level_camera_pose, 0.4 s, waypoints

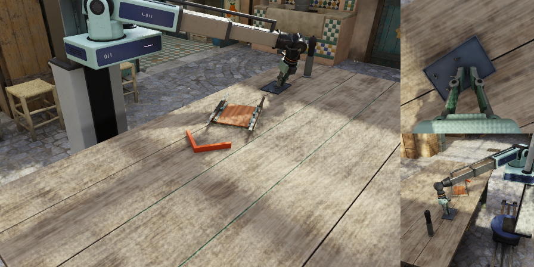R 392 584 1522, -14 93 35, 93 0 37, 12. Base. Camera 610, 0 50 87, 100 0 0
R598646630486593535593500537012 B500500500

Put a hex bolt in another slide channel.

R599645629471564571593500537012
